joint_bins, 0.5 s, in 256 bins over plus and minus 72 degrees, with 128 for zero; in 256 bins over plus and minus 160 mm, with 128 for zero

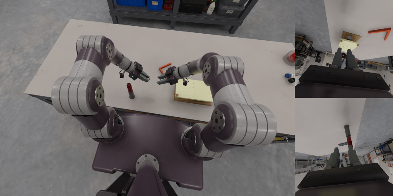R joints -4 9 79 60 64 51 -136, 422 -4 261, -1 71 -71, -100 0 1, 29. L joints 8 12 72 66 58 55 -139, 421 83 261, 0 -71 -71, 100 6 -5, 17. Torso joints 837. Base. Camera 1 10 929, 39 6 -92, 16 -99 0

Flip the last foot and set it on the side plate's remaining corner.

122 129 128 127 131 126 129 80 127 129 127 127 128 128 124 0 128 128 128 128
